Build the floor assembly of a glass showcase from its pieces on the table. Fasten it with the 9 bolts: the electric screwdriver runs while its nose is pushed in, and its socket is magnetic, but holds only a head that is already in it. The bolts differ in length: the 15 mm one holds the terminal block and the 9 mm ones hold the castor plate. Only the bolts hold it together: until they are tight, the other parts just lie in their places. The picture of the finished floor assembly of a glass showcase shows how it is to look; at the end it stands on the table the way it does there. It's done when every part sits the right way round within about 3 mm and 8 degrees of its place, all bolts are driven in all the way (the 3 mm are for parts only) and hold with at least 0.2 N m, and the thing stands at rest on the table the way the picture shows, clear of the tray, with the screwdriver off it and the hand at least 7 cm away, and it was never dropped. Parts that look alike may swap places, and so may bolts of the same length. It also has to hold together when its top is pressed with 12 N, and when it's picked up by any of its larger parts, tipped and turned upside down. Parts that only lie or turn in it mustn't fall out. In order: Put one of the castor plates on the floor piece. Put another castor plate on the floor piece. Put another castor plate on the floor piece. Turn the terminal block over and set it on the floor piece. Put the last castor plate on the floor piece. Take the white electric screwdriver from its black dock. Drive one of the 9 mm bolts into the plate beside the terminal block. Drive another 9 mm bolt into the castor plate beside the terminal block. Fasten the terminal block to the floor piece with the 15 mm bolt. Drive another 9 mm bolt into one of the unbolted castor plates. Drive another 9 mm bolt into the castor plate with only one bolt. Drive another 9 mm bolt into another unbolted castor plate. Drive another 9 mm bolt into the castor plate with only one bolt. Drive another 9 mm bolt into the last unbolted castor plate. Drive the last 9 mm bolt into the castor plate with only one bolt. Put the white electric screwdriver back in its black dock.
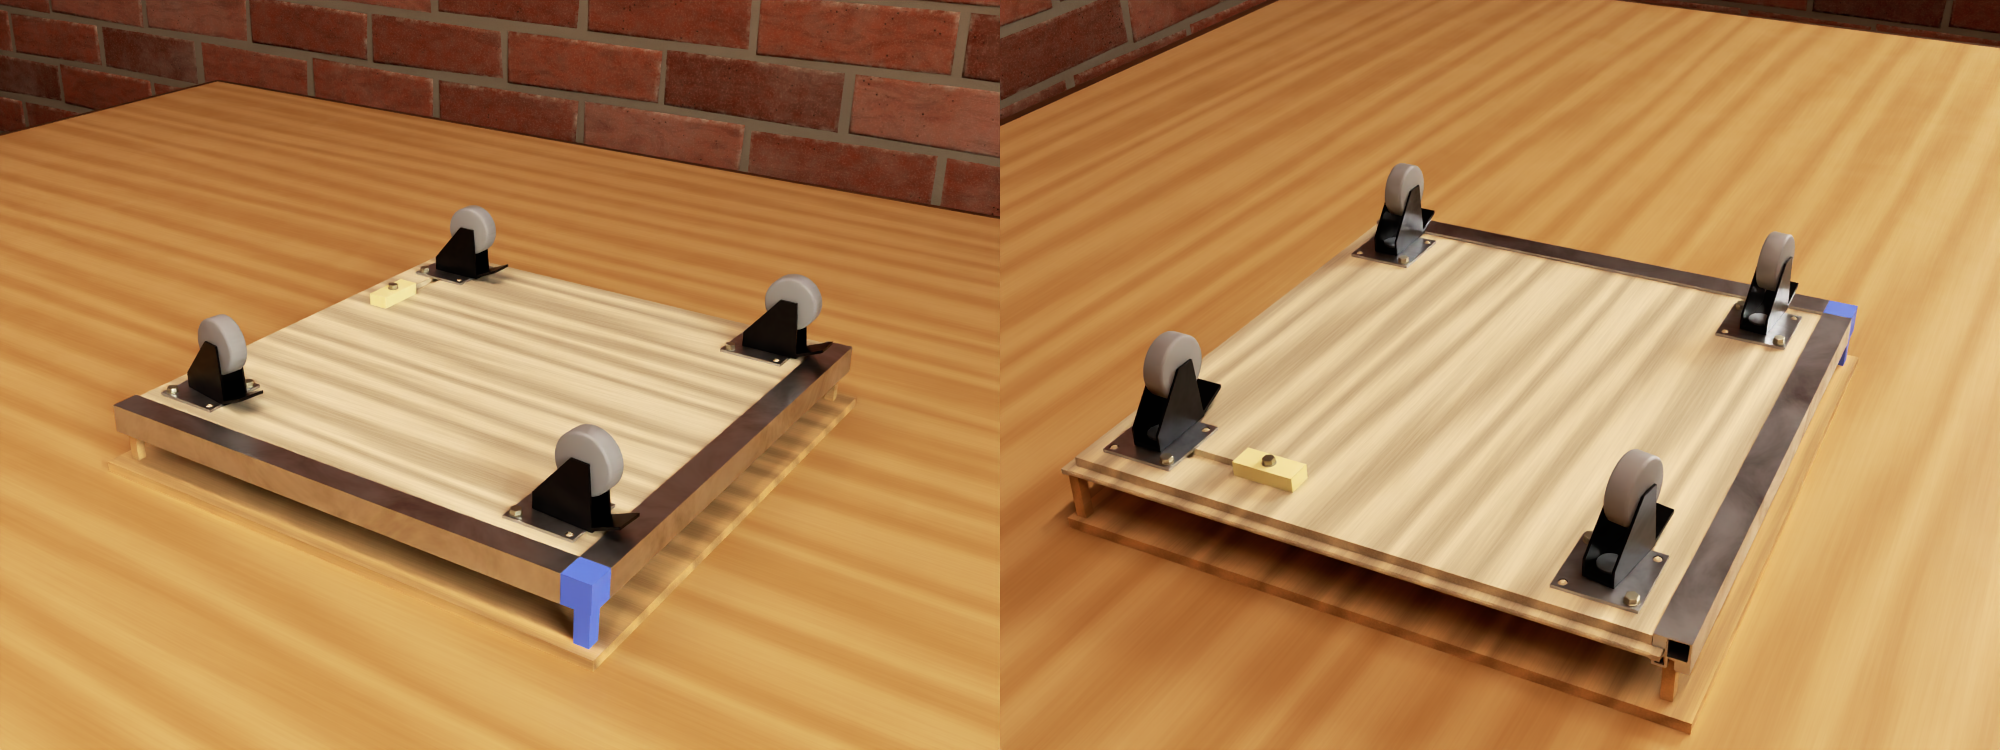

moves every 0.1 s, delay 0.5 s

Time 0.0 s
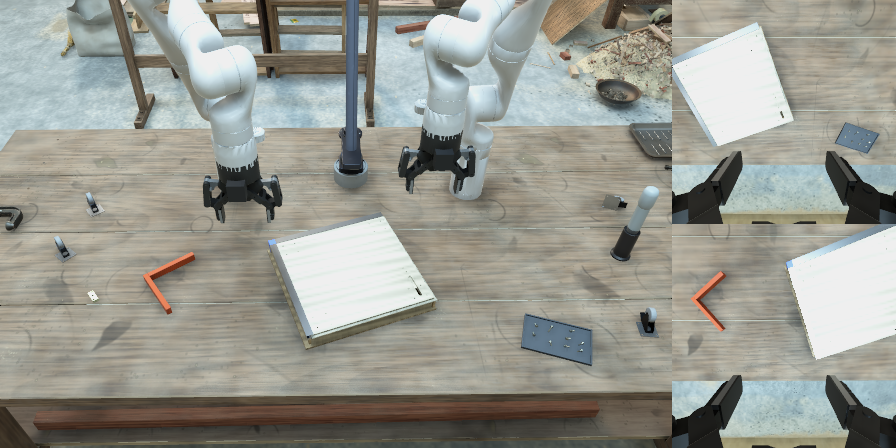C543 R455688453499600501600501502085e412593518 L549681469500600500600500502085e596588531

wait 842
R499500500500501500500
R495501502500503500500
R489503504500506500500
R480505507500510500500
R472507510500514500500
R466507511500518500500
R465508512500519500460
R464509512500519500460
R463510513500519500460
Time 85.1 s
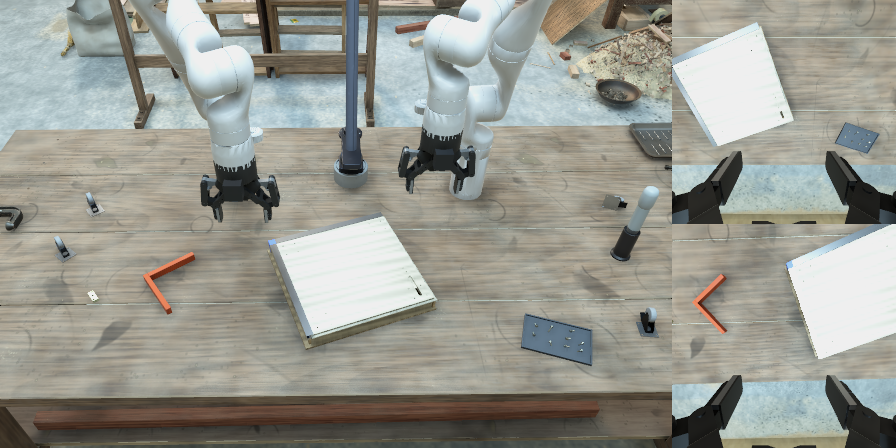C543 R453688454499600501600501497085e411593519 L549681469500600500600500502085e596588531

R463510513500520500471
R464511513500519500500
R464512513500519500500
R464512512500519500500
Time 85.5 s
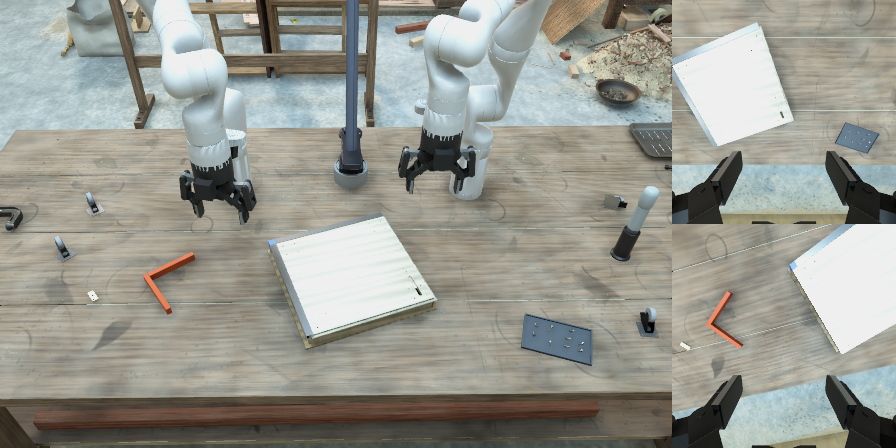C543 R440691458499600501597501474082e409590528 L549681469500600500600500502085e596588531

R464511512500520500500
R464512513500520500500
R463513513500519500500
R463514512500519500500
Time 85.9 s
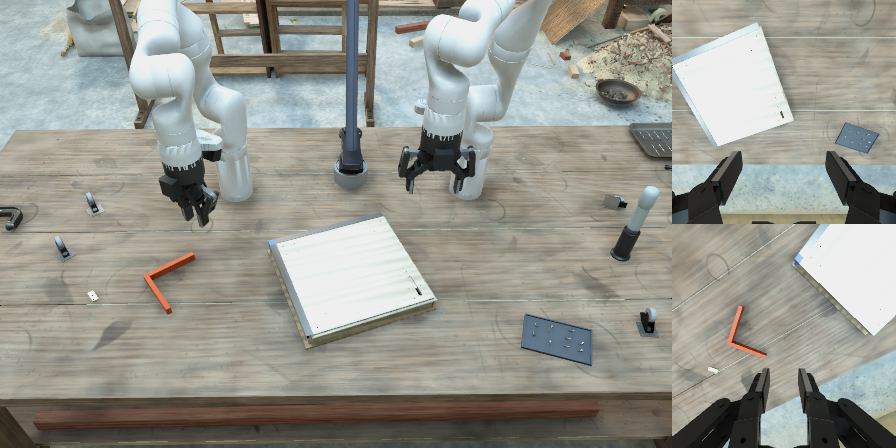C543 R425696464500600501586501448032e408587536 L549681469500600500600500502085e596588531

R463514512500519500500
R464514512500519500500
R464514513500519500500
R464514513500520501500
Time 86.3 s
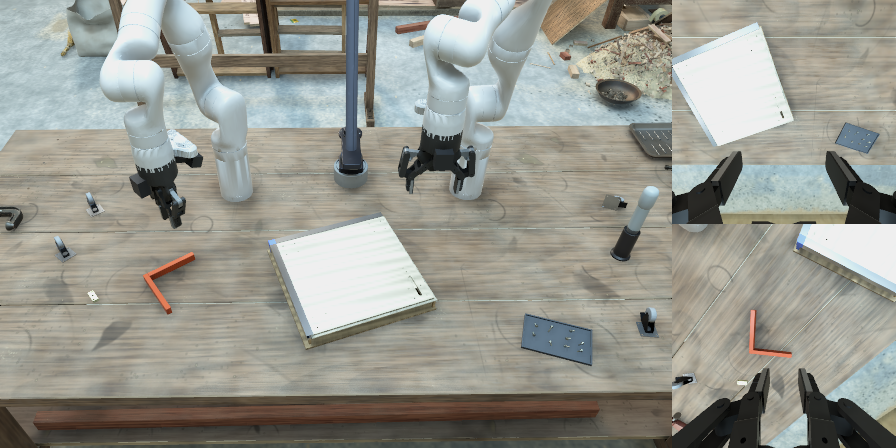C543 R409701469500600501567501426032e408586540 L549681469500600500600500502085e596588531

R463515513500520501500
R463517513500519500500
R463517513499519500500
R464516512499519501500
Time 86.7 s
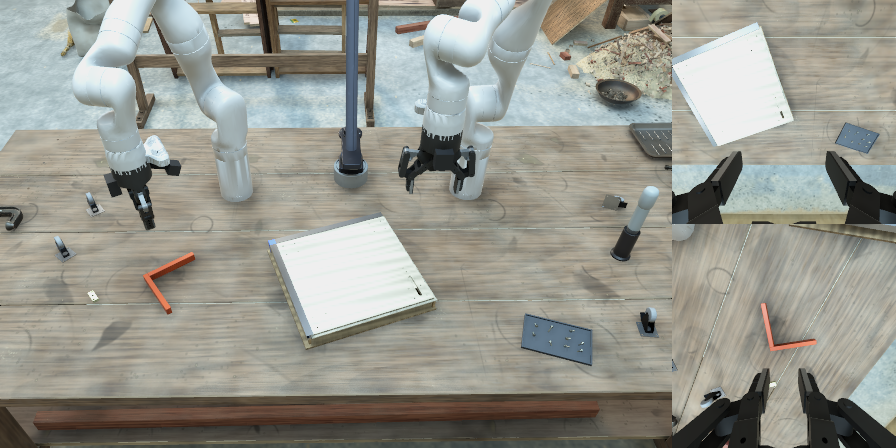C543 R394707474501600501544501410032e405587542 L549681469500600500600500502085e596588531

R464516513500519501500
R464517513500520500500
R464518512500520500500
R464518512500519501500
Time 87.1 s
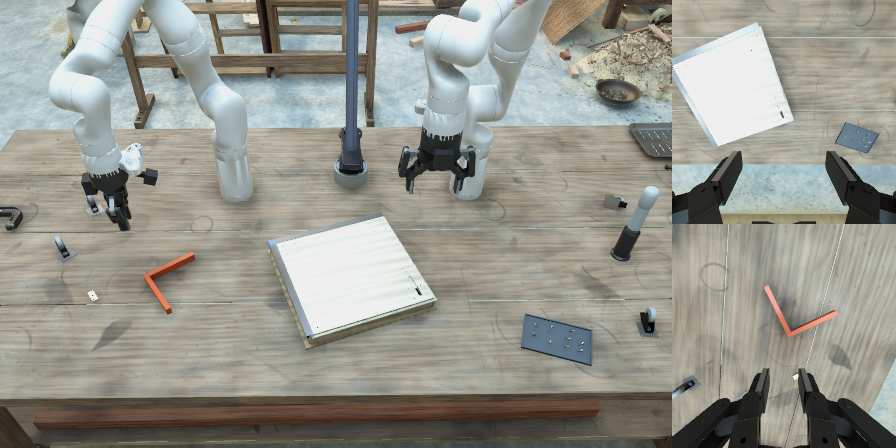C543 R379713480501600501517501402032e401588541 L549681469500600500600500502085e596588531

R463518512500519501500
R463519513500519500500
R464519512500519500500
R464520513500520501500
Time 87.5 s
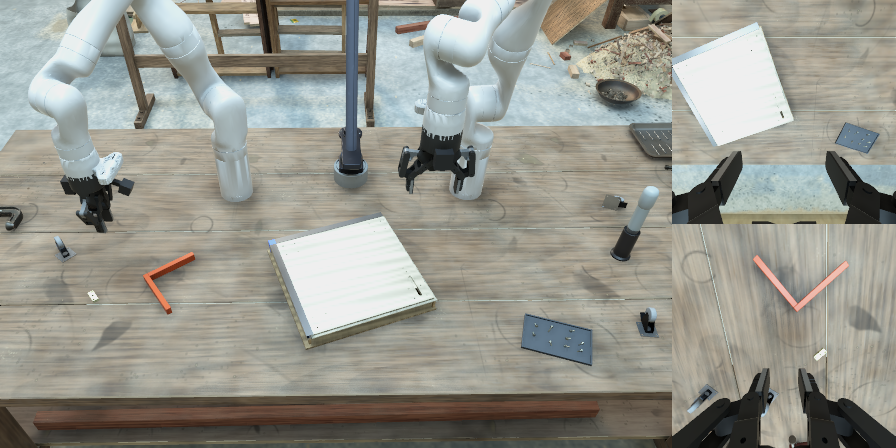C543 R364721486502600501489501401032e394590539 L549681469500600500600500502085e596588531

R464520513500520501500
R464520513500519501500
R466520512499518500500
R469519510499516500500
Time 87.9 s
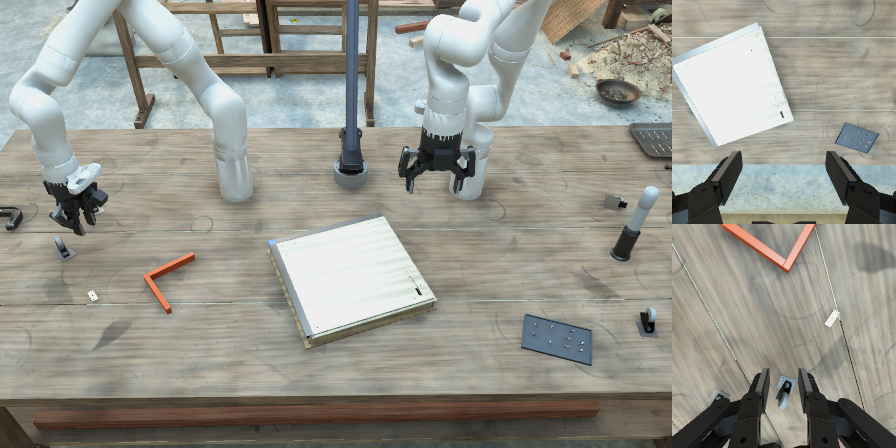C543 R349728491502600500462501408032e386594536 L549681469500600500600500502085e596588531

R476514509500512501500
R487508504500507501500
hold
R499501501500501500500
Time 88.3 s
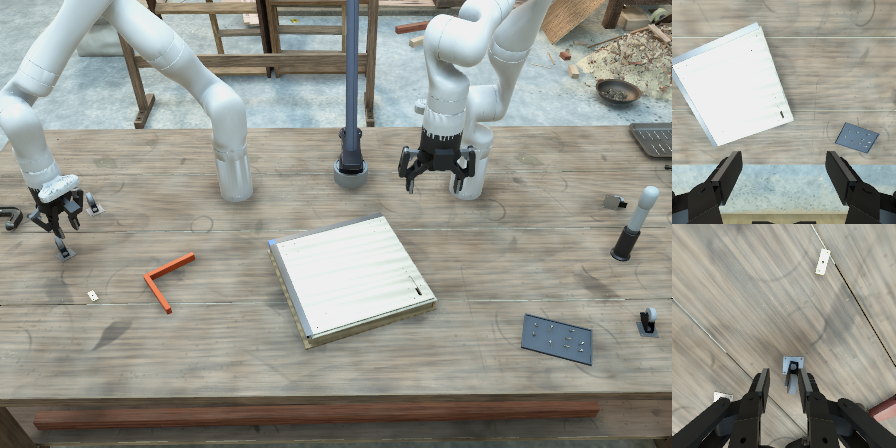C543 R334737497501600500437501422032e376600533 L549681469500600500600500502085e596588531

hold
R500500500
hold
hold
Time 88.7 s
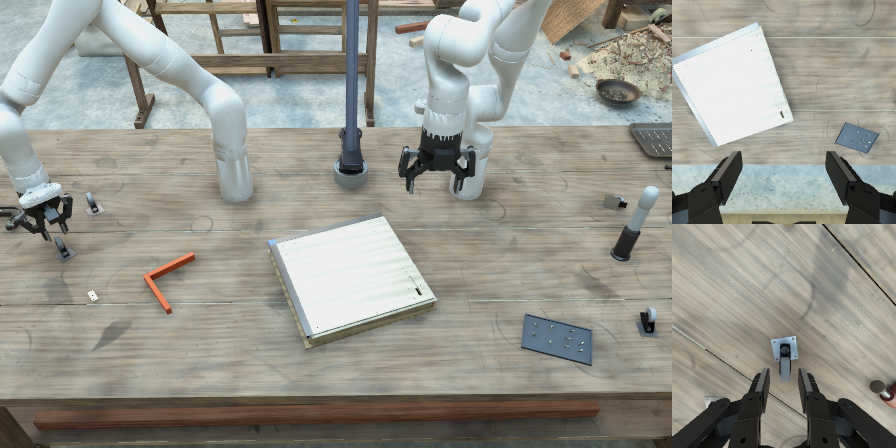C543 R324743500501600500424501435032e369605532 L549681469500600500600500502085e596588531

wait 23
R500500499
R500501499
R500504499
R500509500
R500512500
R500514500
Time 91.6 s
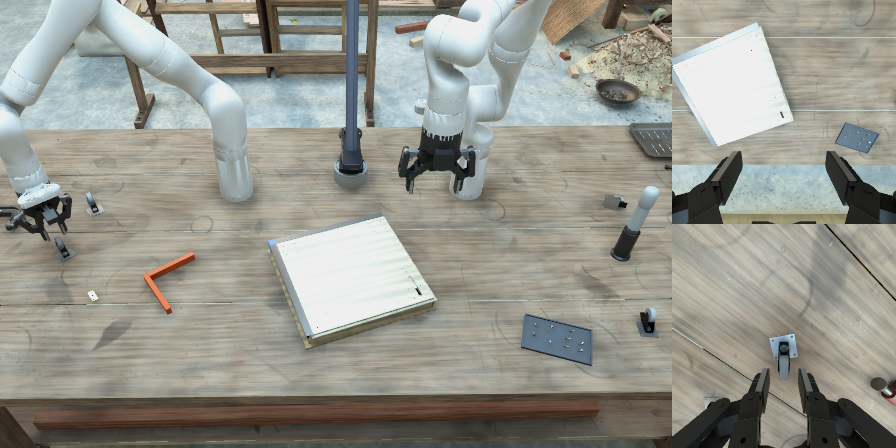C543 R323743500501600500424501435032e369605532 L549681469500600500600500502085e596588531

R500514500
R501513501
R501510501
R500506500
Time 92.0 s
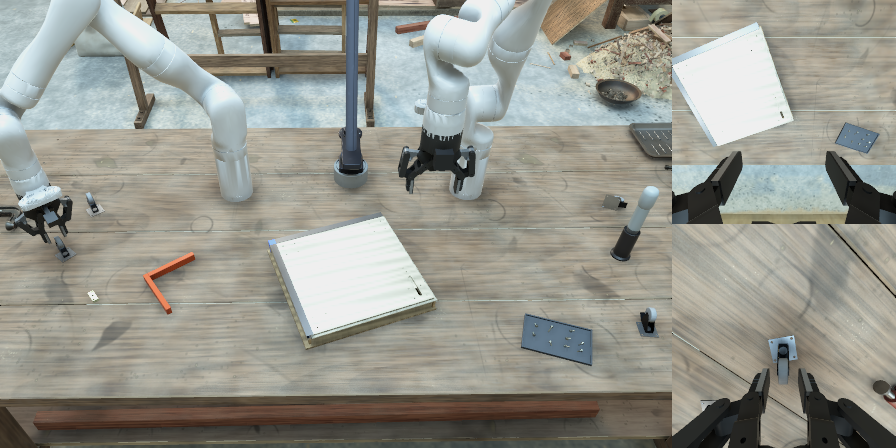C543 R323745500501600500424501435032e368606531 L549681469500600500600500502085e596588531

R499504500
R500502500
hold
R500500500500500500468
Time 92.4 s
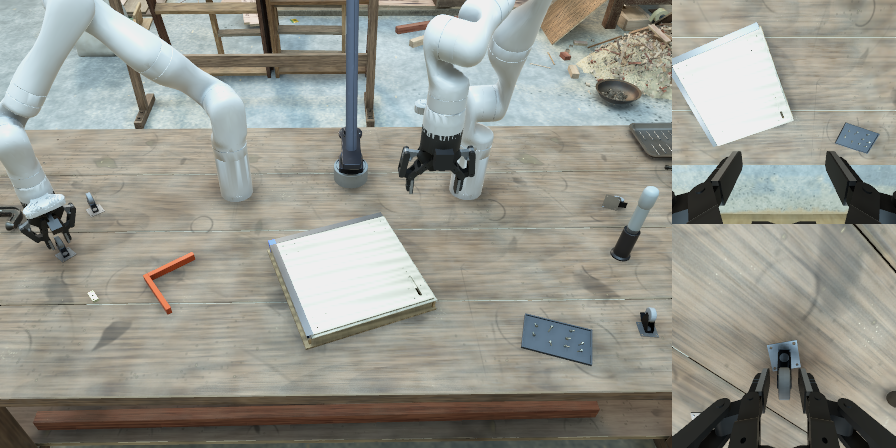C543 R324751500501600500424501435032e365609530 L549681469500600500600500502085e596588531

hold
hold
hold
hold
hold
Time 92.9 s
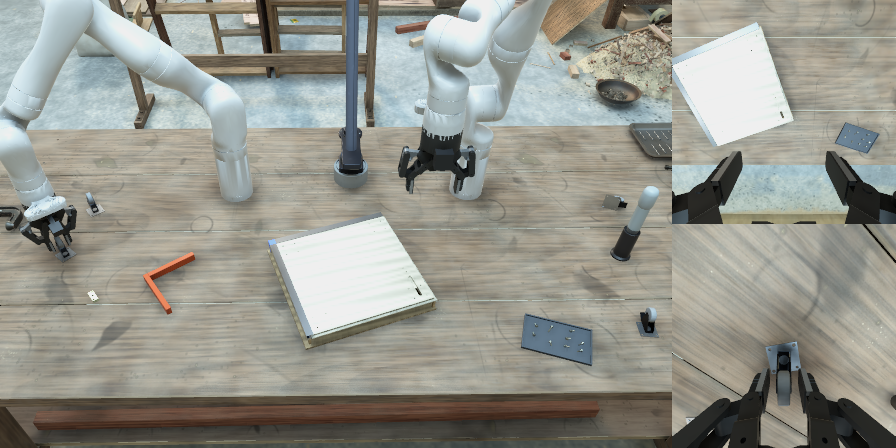C543 R323752500501600500424501435032e364610529 L549681469500600500600500502085e596588531

hold
hold
hold
hold
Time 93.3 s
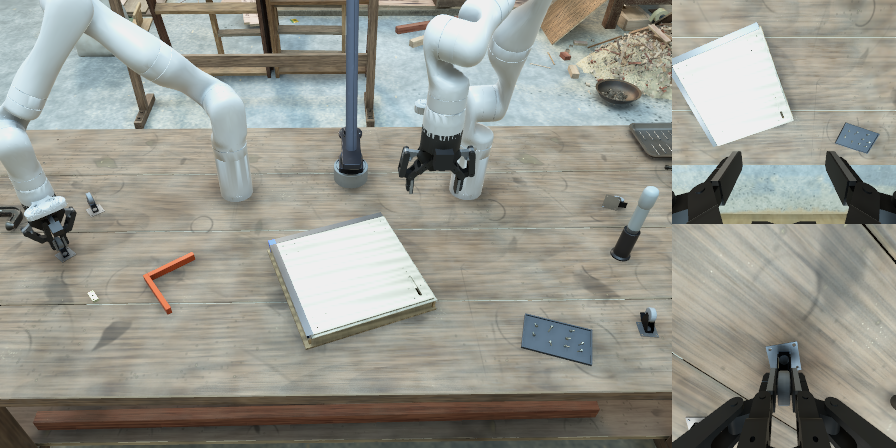C543 R323752500501600500424501435015e364610529 L549681469500600500600500502085e596588531

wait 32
R500498500 L503499500500498500500
R501495500 L508498501500496500500
R503489498 L519496502500492500500
R507484496500499500500 L529494502500487501500
R516483491500497500500 L536492503499483501500
R527485486500496500500 L540492504500481500487
R540487482500494500500 L541493505500481500500
R547488480500492500500 L543494505500480501500
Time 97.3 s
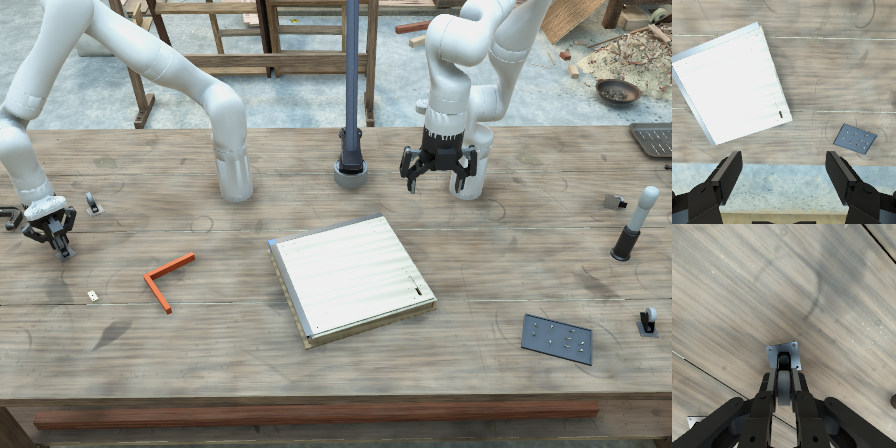C543 R324752500501600500424501435014e364609529 L550681469501600500600499504085e596588532

R552490480501492500500 L541494507500480501500
R553492480501492500500 L541494508500480501500
R553491482500492500500 L540496509500481500500
R553492486500491499500 L540496509500480500500
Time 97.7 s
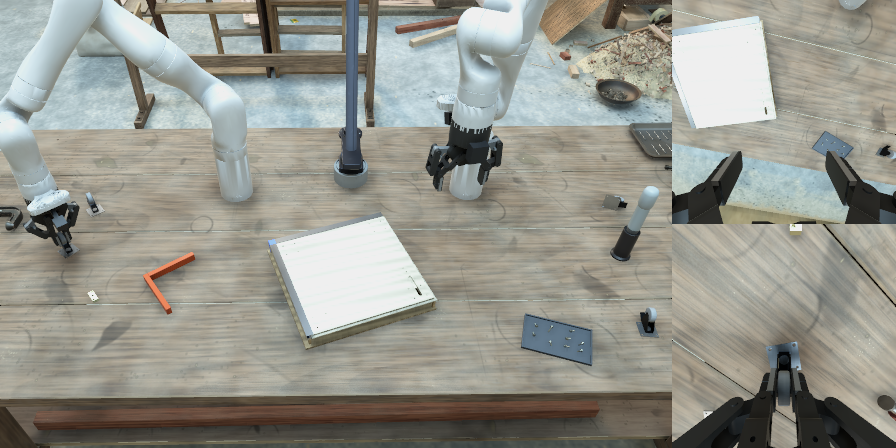C543 R330746497502600499426501433014e370605530 L564678471500600500596500526085e598585541

R553492487500491500500 L539497510500480501500
R553493488500492500500 L539498511500480501500
R554493489500492500500 L538500512501481501500
R553494492500492499500 L537500513501481500500
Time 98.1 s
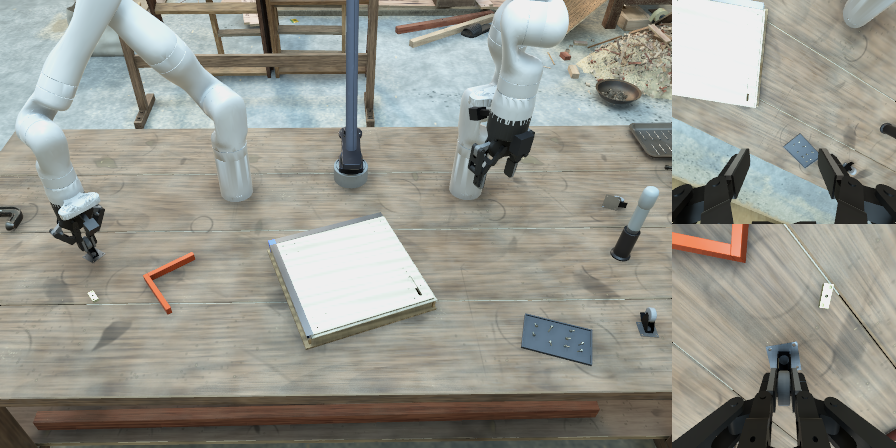C543 R351741488501600500434501425014e383599526 L581676473498600499585502553072e598584550

R554494494500491499500 L538502514501480500500
R553494496500492500500 L537502514500480500500
R554493497499492500500 L537503515500480501500
R554494499500492499500 L536503516500481501500
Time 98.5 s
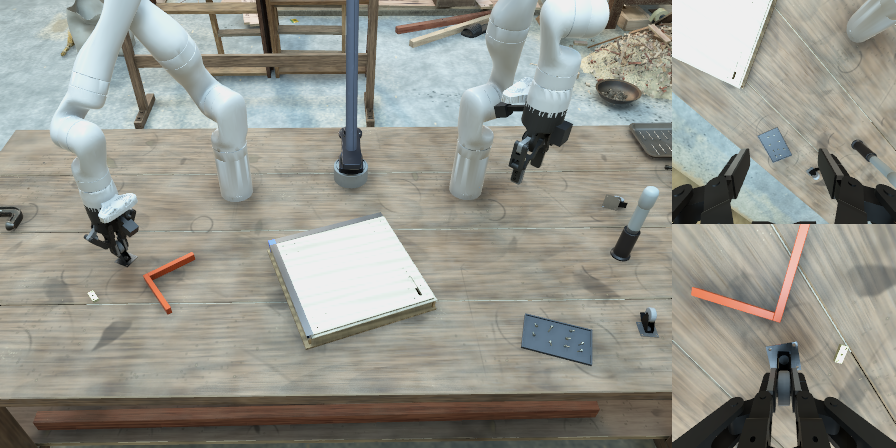C543 R373738482501600500444501417014e394594525 L598675478498600498566503575072e597583557

R554495500500491499500 L537505518500480501500
R554496501500491500500 L536505519500480500500
R555496503500492500500 L535506520500480500500
R555496506500492500500 L534507520501481501500
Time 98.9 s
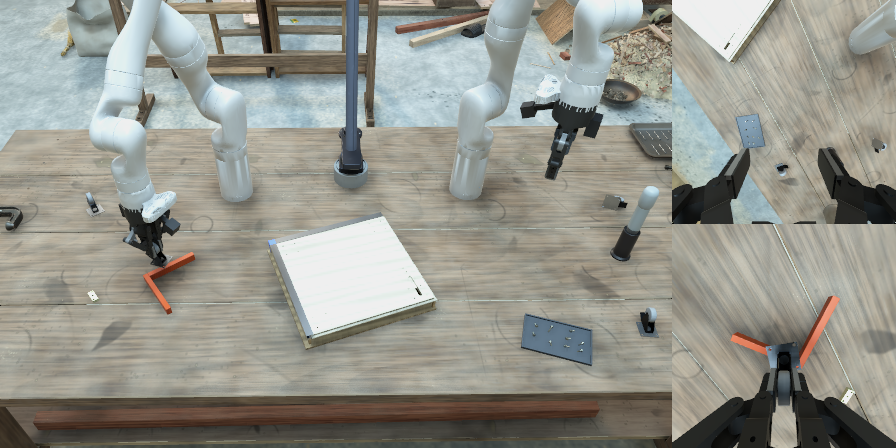C543 R395736479501600500454501411014e405591526 L614675483497600498542503591072e596583560

R555497508500491500500 L534508520501481501500
R555497509500491499500 L534509520500480501500
R555498511500492499500 L533510522500480501500
R555498512500492499500 L533510524501480501500
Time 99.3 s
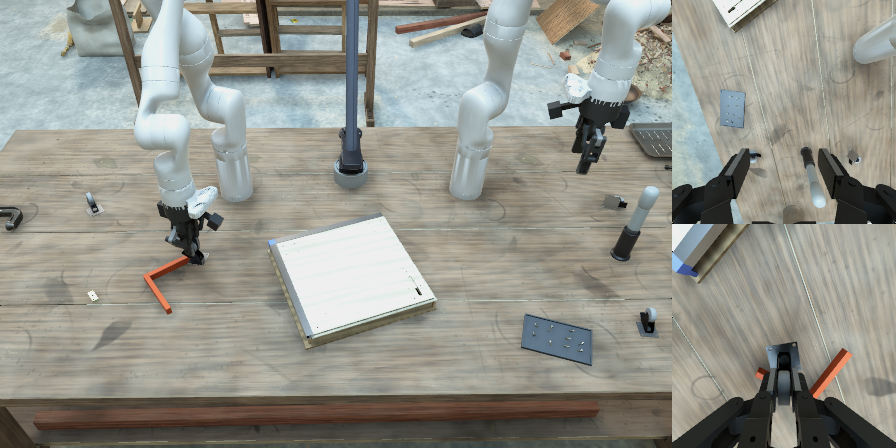C543 R418733479501600500465501406014e414589526 L629677490496600497514503599072e596583561

R555498514500492500500 L532511524501481501500
R555498516500492500500 L532512525501481501500
R555499519500491500500 L531514526501480501500
R554500520500491499500 L531514527500480501500
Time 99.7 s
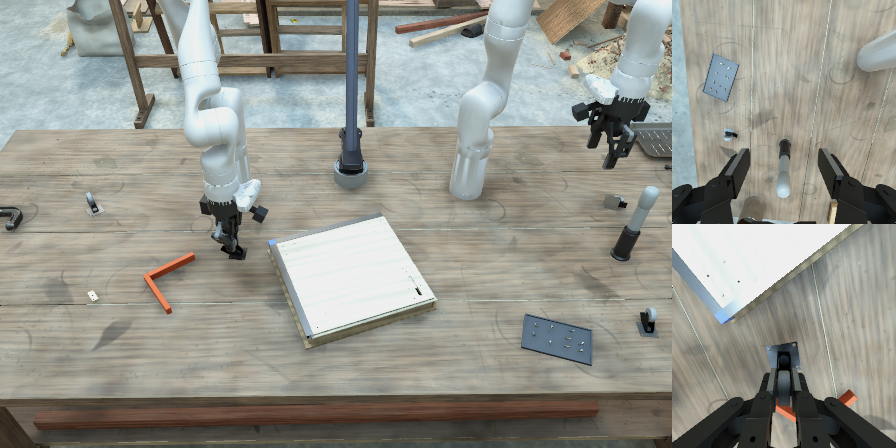C543 R441732482501600501477501403014e423589526 L643680499495600497486503599072e597583560

R554501521500492499500 L530515527500481501500
R554501523500492499500 L530515528501480501500
R554501524500492500500 L530517528501480501500
R552500525500492500500 L530518530501480500500
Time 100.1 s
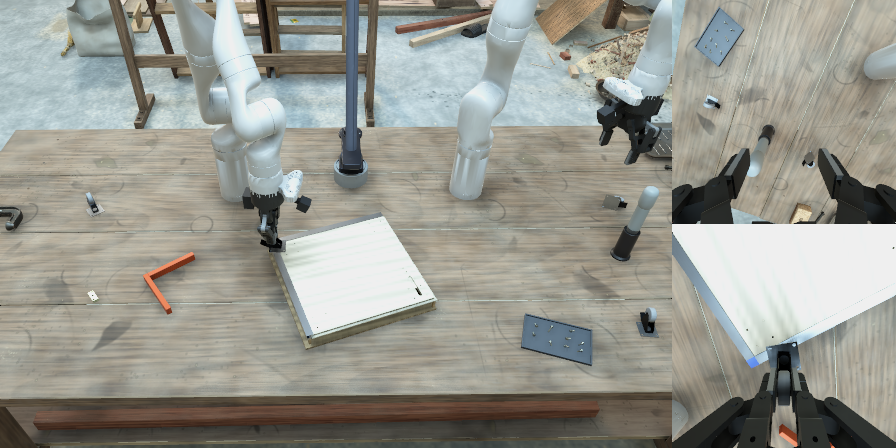C543 R464731487501600501488501401014e432589525 L657685509494600496459501591072e601583558

R552501526500492500500 L529519531501481501500
R551501528500492499500 L529519531501481501500
R547504527500493500500 L528520531501481501500
R541508525499494500500 L526521531501481501500
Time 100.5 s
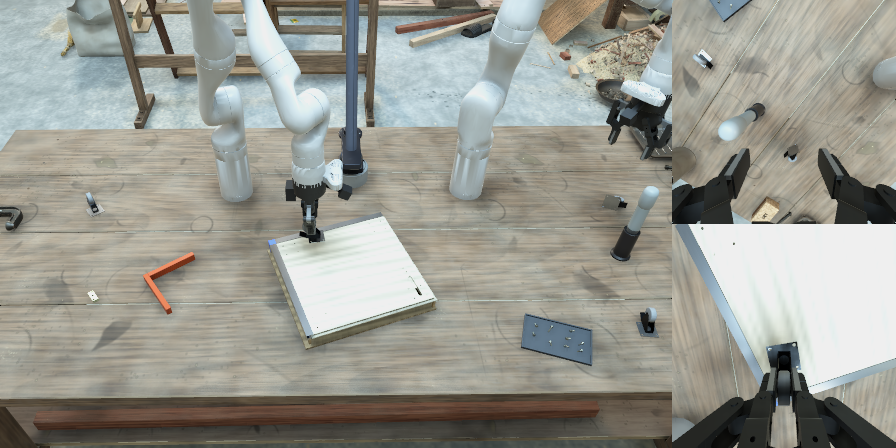C543 R487732496501600501500501400014e442591523 L669691520493600495435499576072e608584555

R531513519500496499500 L521524529501483501500
R519515511500497499500 L518527524500486500500
R508514504 L511531516500491500500
R503511502 L506535509
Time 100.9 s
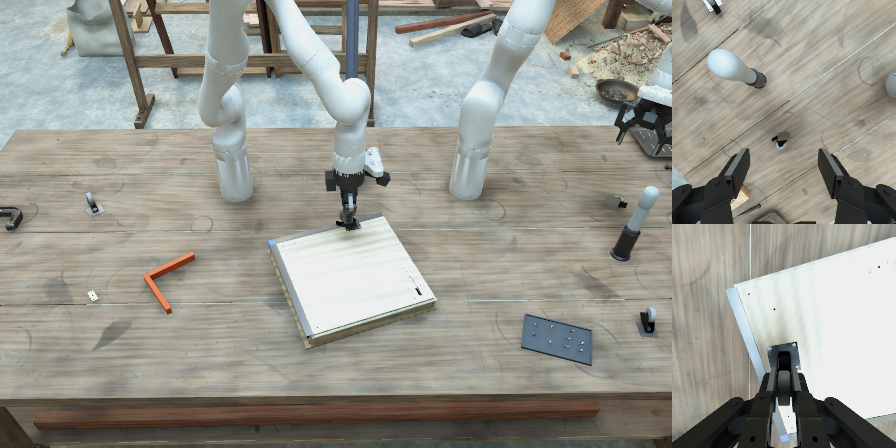C543 R508732507501600501512501401014e455595522 L681699532493600495416497554072e617586553

R500506500 L502537503500499500500
L501538500500499499500
L500538500
L499538499
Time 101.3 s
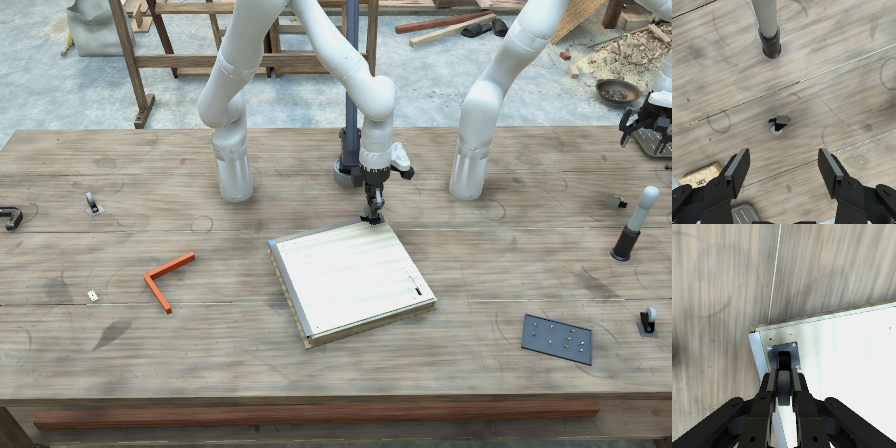C543 R522737514501600501518501402014e467599521 L691709544493600494405495532072e628590551

L500537500
L500536499
L500528500
L499519500
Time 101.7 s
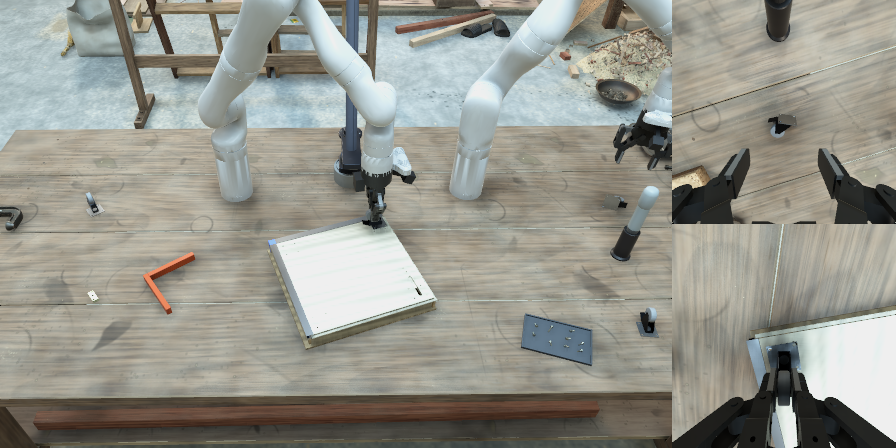C543 R523740515501600501519501402014e469601520 L693724546493600494404495528072e638594550

L500509500
hold
hold
hold
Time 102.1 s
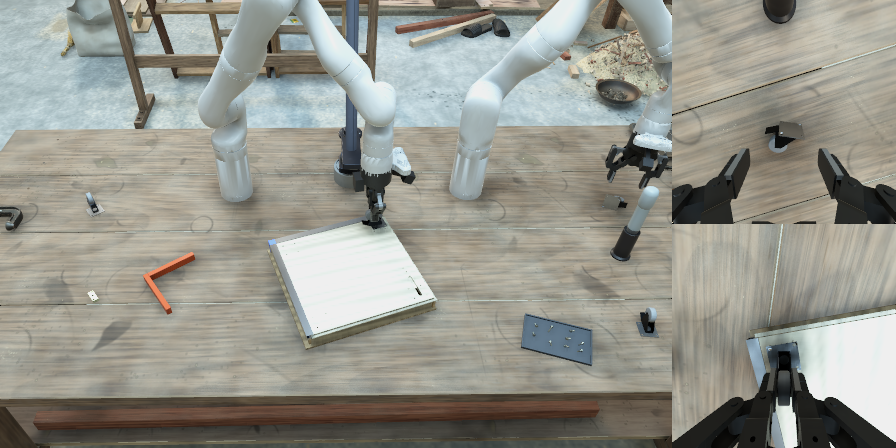C543 R522740515501600501519501402014e469601520 L693740546493600494404495528072e647600548

hold
hold
hold
hold
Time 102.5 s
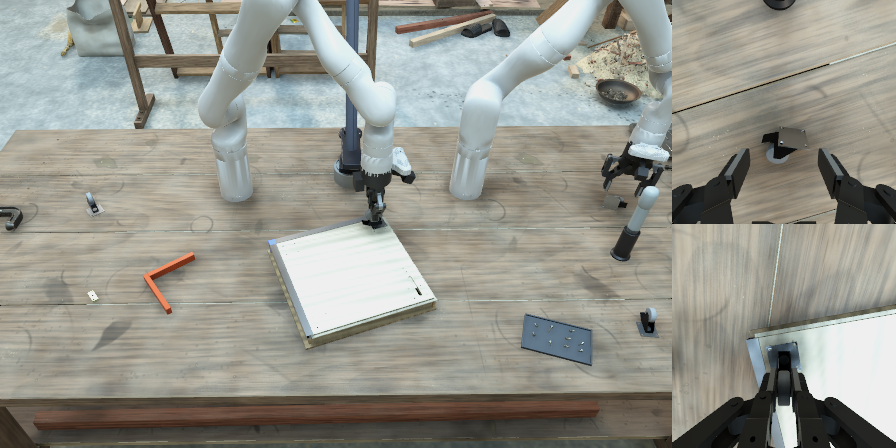C543 R522740515501600501519501402014e469601520 L692745546493600494404495528072e651602548

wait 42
L500501500
R501501500 L501503500
R501502500 L500506500
R500503500 L499509499
R499504500 L498512499
R499504501 L498514499
R500503500 L498514499500500501500
R500503500 L498512499
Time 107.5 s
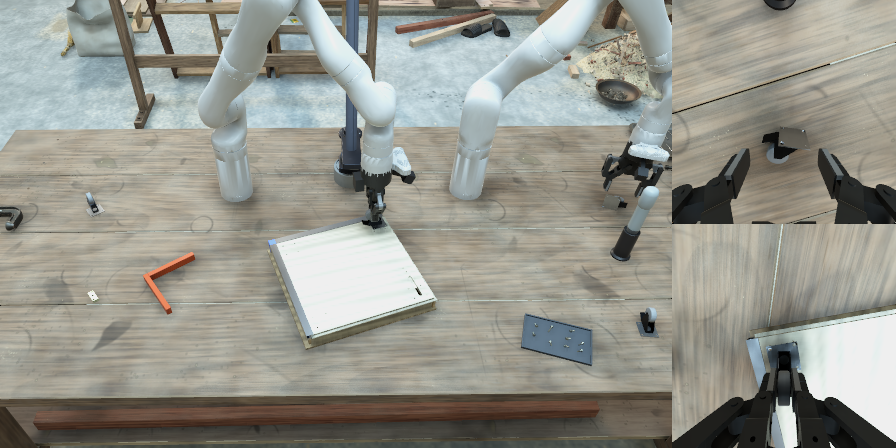C543 R523740515501600501519501402014e469601520 L693746546493600494404495528072e651602548

R500503500 L500509500
R500502500 L500506500
R500501500 L499504500
hold
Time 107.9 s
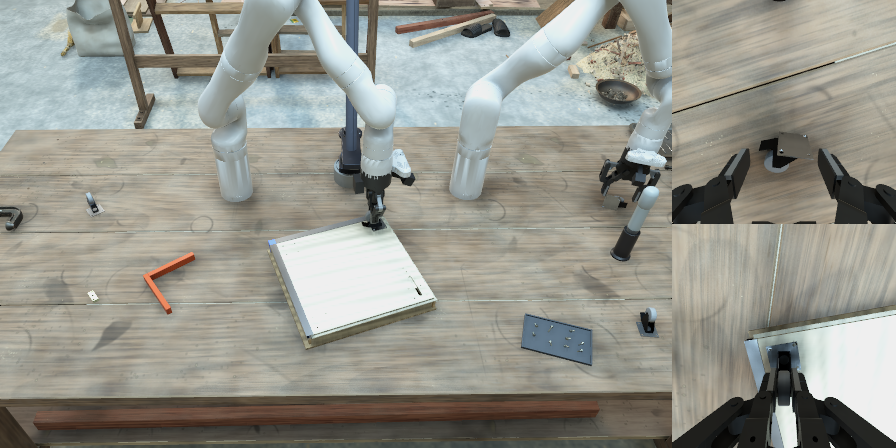C543 R522741515501600501519501402014e470601520 L692750546493600494404495528072e654604548

hold
hold
L500499499500500500460
L500499499500500500460
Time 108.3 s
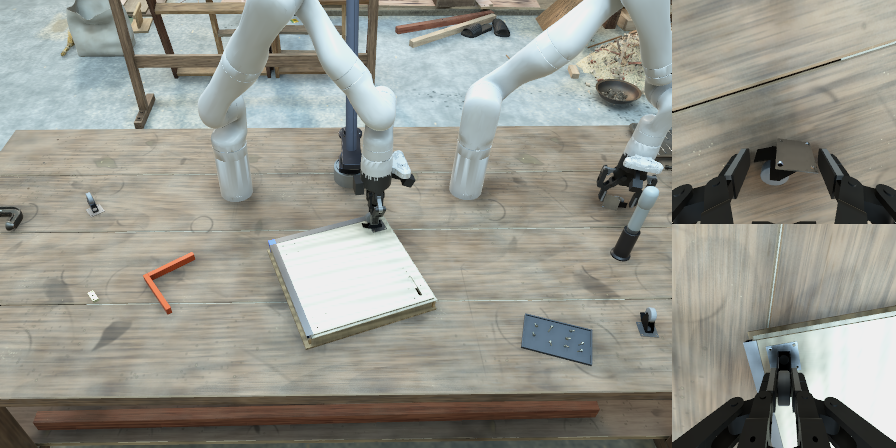C543 R523742515501600501519501402014e471602519 L692754545492600494404494528072e657607547

L501500500500500500460
hold
L500500500500500500460
L500500500500500500490
L500500500500500500490
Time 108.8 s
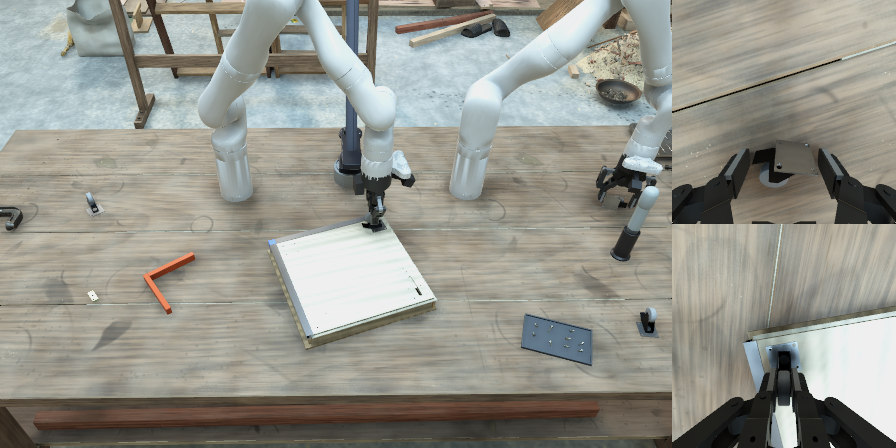C543 R523742515501600501519501402014e471602519 L691755545492599494404494528072e657607547

L500500500500500500490
hold
hold
hold
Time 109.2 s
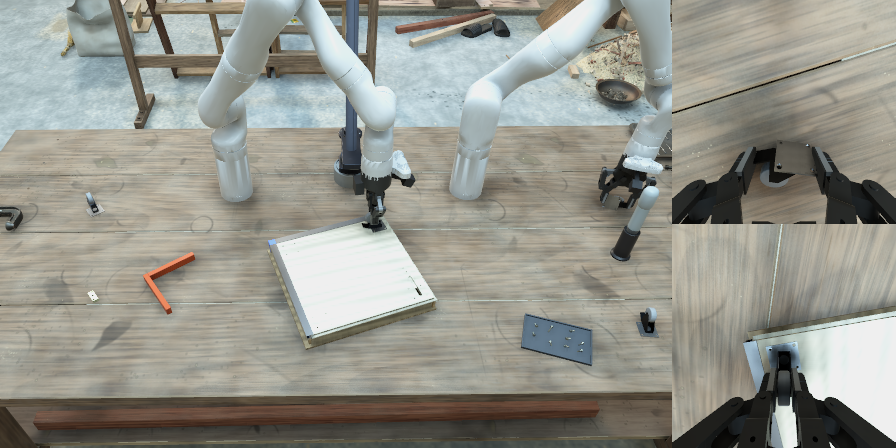C543 R523742515501600501519501402014e471602519 L692755545492600494404494528060e657607547

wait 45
R500501500500500500518
hold
hold
hold
R500497500 L500498500
R500491500 L500491500
R500481500 L500480501
R500469499500501500500 L501466501
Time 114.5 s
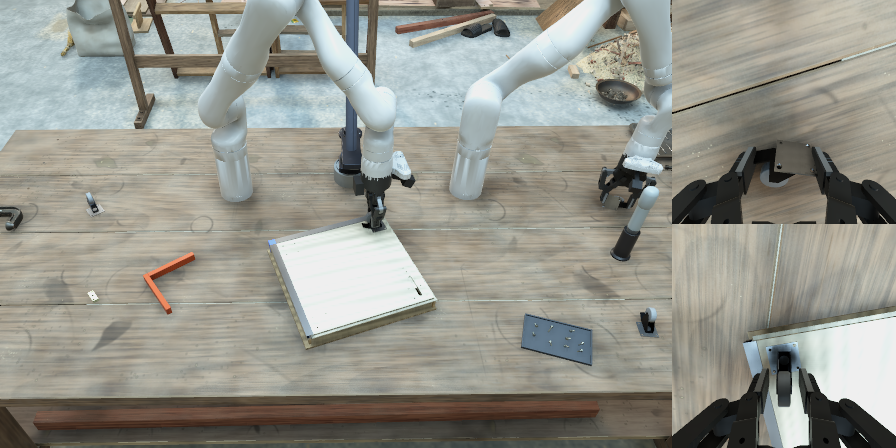C543 R523743515501600501519501402032e471602519 L692755545492600494404494528060e657607547

R499461496501502499500 L500456501
R498459491502505497500 L501450499
R497462485503509495500 L500449499
R497467479504512494500 L499448499
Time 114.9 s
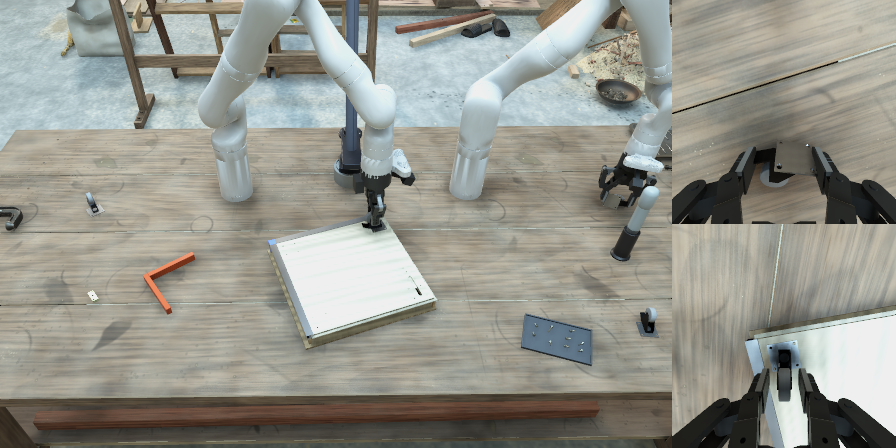C543 R522740515501600501519501402033e470601520 L691752545492600494404494528060e656606547

R496472475506514493500 L497449498500499501500
R495476472507516492500 L493455492500497502500
R495478472508516491500 L487463485500494503500
R495481472509516491500 L479473477500490504500
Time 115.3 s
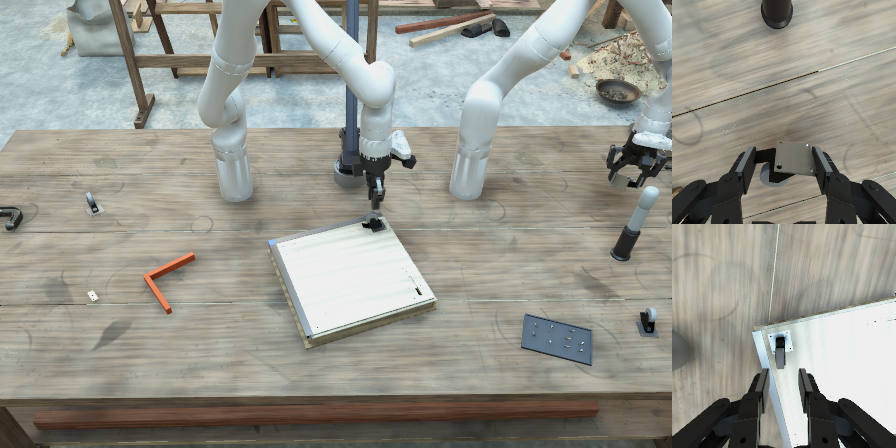C543 R522725512504600502514501401032e460595524 L691734545493600493404495528060e644598549

R495483472509516492500 L473481471500487505500
R495485471509516493500 L470488469500486506500
R495487472510515493500 L470491469500485506500
R495490472510515493500 L469492470500485507500
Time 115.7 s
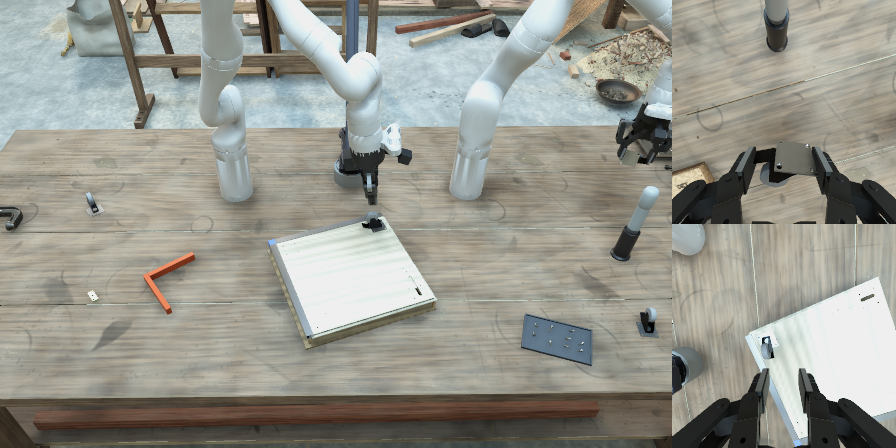C543 R520713502516598507493509401033e448592524 L689714543492599493403494525060e631591551

R494492473511515493500 L468492470500486506500
R495495472511515493500 L468492471500486506500
R494497471512514493500 L468492471500486506500
R495499472513514493500 L469493472501486507500
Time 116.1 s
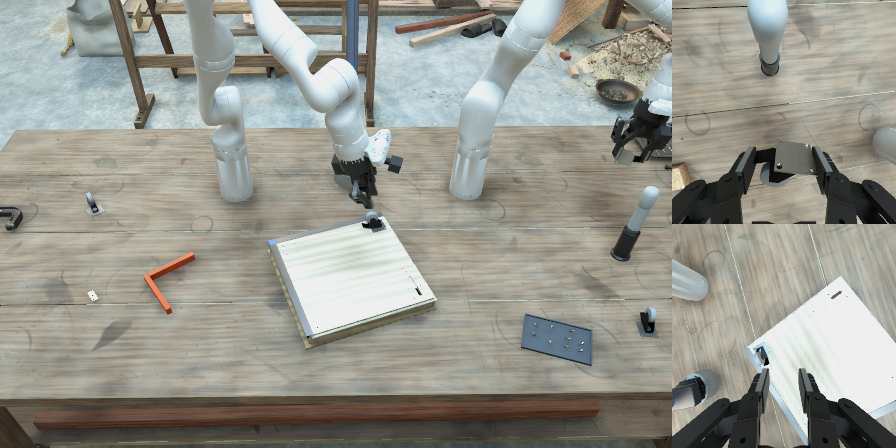C543 R518706491530594514473523406033e440591521 L678706532487599491401487506060e623588550

R494501471513514494500 L468495472501486507500
R495504472513513494500 L468495473501485507500
R495505472513513495500 L467496474501485507500
R495507472514513495500 L466496475502486507500
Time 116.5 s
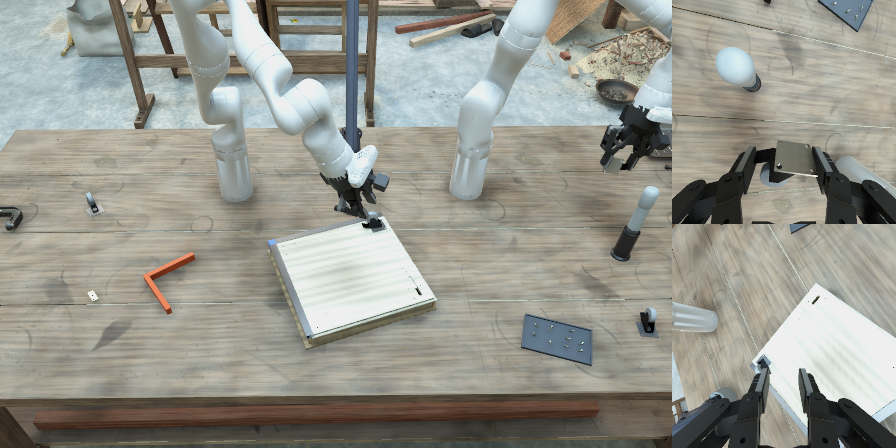C543 R516702479543588520457539419032e434594514 L665703519481597488403479485060e616586549

R496509473515512495500e493523470 L465497475502486507500
R496512473515512495500 L465497476503486507500
R497514474514511495500 L465498476503485508500
R499516478512509496500 L464499477503485508500
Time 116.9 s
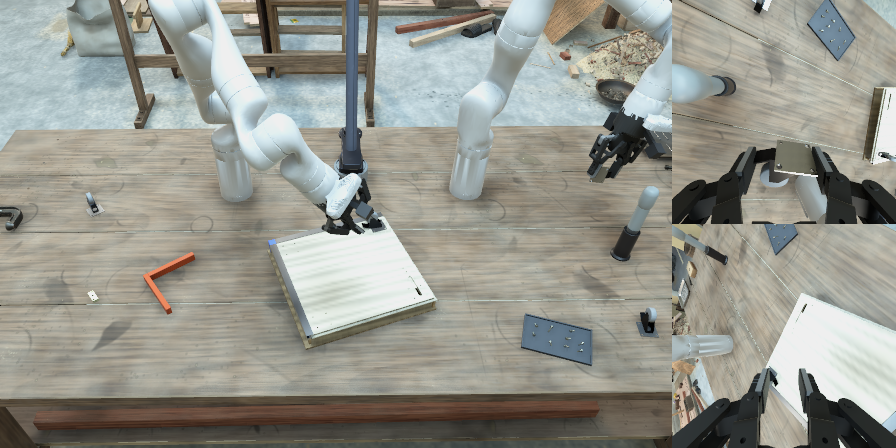C543 R514703467555579526447557437032e429600503 L651701508474595485411470464060e612586549

R504516486510506497500 L463500477503485508500
R509515495506504498500 L462501477503485508500
R510514501503503499500 L462501477504485509500
R510510504 L460502478504485509500
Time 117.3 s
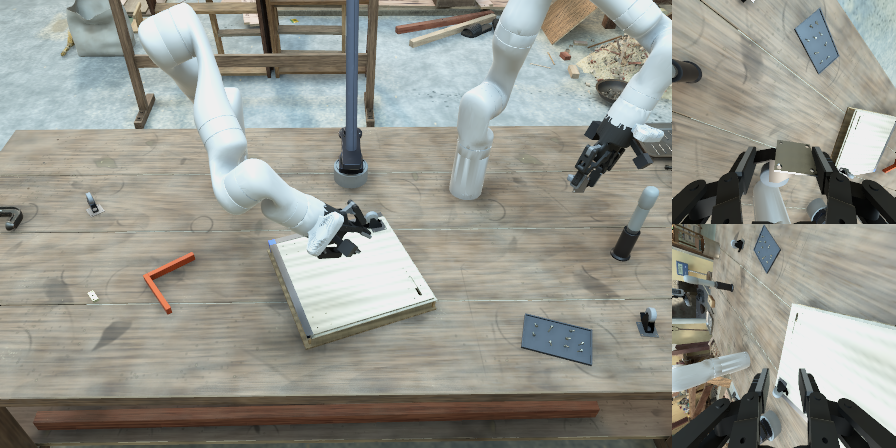C543 R512706456565569531442572461032e426609491 L636700498468593483424464446060e608585549

R505506502 L458503478505484509500
R502502501 L457504478505484510500
L457505478505484510500
L456507479506484510500
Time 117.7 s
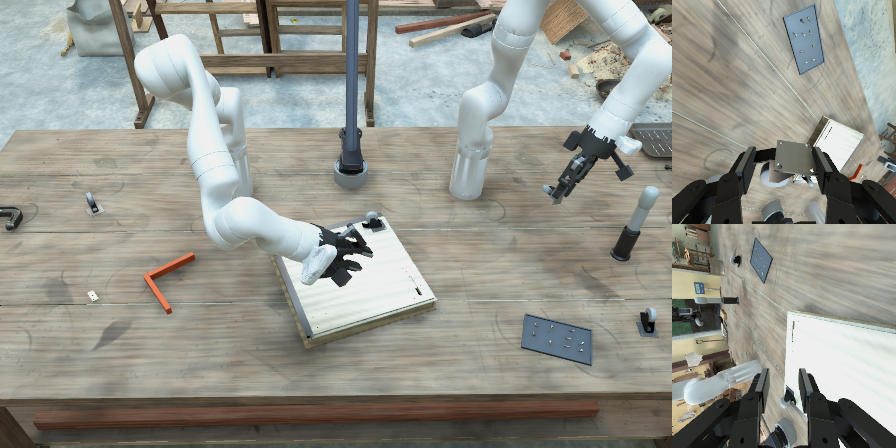C543 R514713451570563533442578475032e424619482 L621700488461590480443460429060e605584548

L455508480506485510500
L456509481507485510500
L456510482507485511500
L455511484507485511500
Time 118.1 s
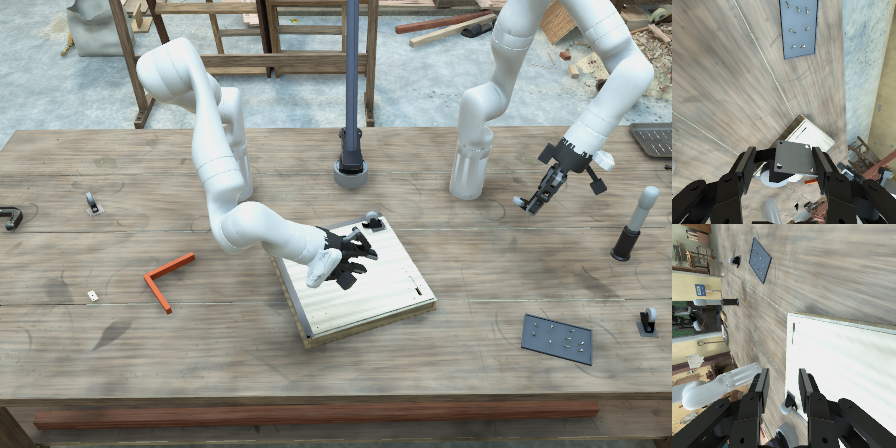C543 R516715452571562533442578476032e425620480 L603701478454586477467460415060e603585547

L454512485507485511500
L454513486508485511500
L455514486508485511500
L456514487508486510500
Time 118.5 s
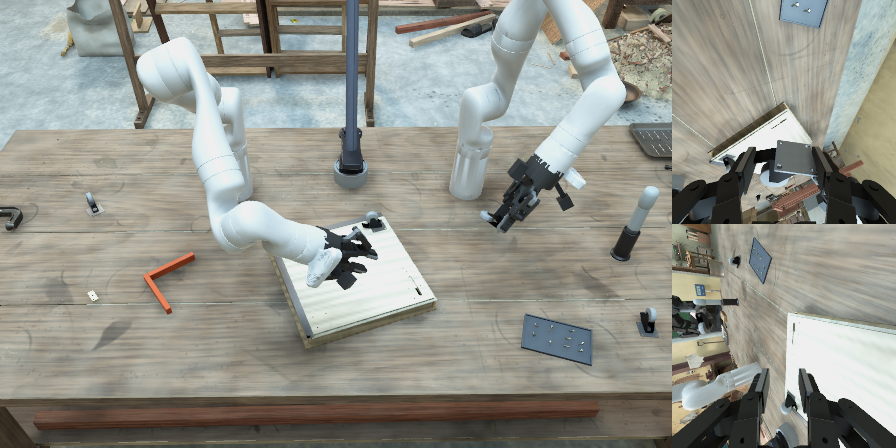C543 R516715452571563533442578476032e425620481 L585705470448581475492466406060e602585542

L457514489508487510500
L459515490508488510500
L461515491507489510500
L463514493507490509500
